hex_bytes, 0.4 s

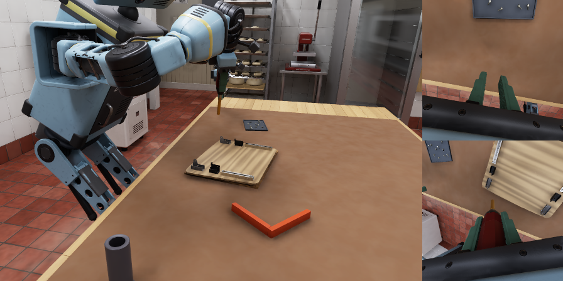R 34 174 972, -4 92 39, 18 40 -90, 31. L 50 299 1381, 0 100 0, -23 0 -97, 23. Base. Camera 426, 1 35 94, 100 -2 0

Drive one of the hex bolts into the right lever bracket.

8CA6AB8AB8417F16E0FF6800800800800800800CA5800800800
